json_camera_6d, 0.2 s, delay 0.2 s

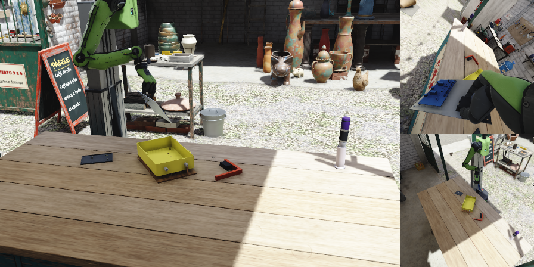R -270 -192 2107, -18 94 29, 73 33 -60, 14, tips 15 27 123, 15 67 126, 7 45 63, -10 43 56. Base. Camera 1590, -3 -93 -37
{"arm": {"position": [-0.270, -0.192, 2.107], "rotation": [0.658, -0.104, 0.746, 0.730, 0.328, -0.599], "gripper": 0.014, "thumb": [0.015, 0.027, 0.123], "index": [0.015, 0.067, 0.126], "middle": [0.007, 0.045, 0.063], "ring": [-0.010, 0.043, 0.056]}, "base": [0.000, 0.000, 0.000]}

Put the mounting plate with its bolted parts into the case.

{"arm": {"position": [-0.307, -0.185, 2.094], "rotation": [0.725, -0.069, 0.685, 0.663, 0.339, -0.667], "gripper": 0.000, "thumb": [0.020, 0.063, 0.107], "index": [0.023, 0.026, 0.105], "middle": [0.007, 0.044, 0.063], "ring": [-0.010, 0.043, 0.056]}, "base": [0.007, 0.000, 0.034]}
